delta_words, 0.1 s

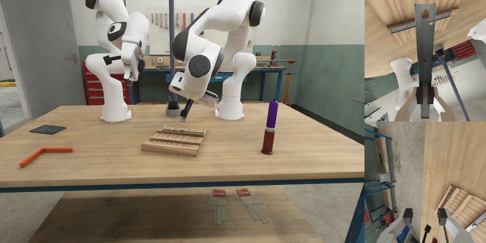R -211 120 835, -13 83 -54, -9 53 84, 40. L 40 216 897, -4 57 82, -92 -35 20, 7. Camera 1186, 0 33 94, 100 0 0

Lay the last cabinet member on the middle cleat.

R left 49 down 5 tipaway 7 tipright 3 L left 6 down 11 tipnear 4 ccw 5 tipright 6 close 7
